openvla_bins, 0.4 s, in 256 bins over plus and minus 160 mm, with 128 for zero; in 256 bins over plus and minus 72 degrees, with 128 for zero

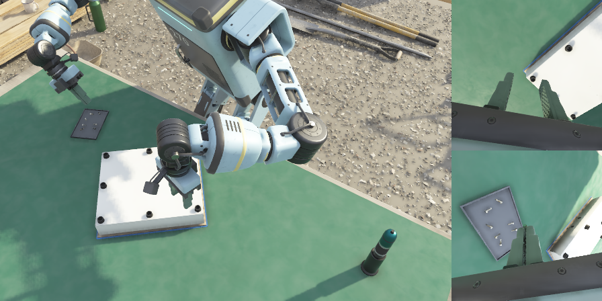R -496 -178 1418, 56 70 45, 80 -30 -52, 2. L -110 115 987, -1 65 76, -65 -58 49, 41. Base. Camera 1819, 0 -65 -76

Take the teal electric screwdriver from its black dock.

125 120 117 147 180 139 0 204 135 117 128 128 128 103 128 128 128
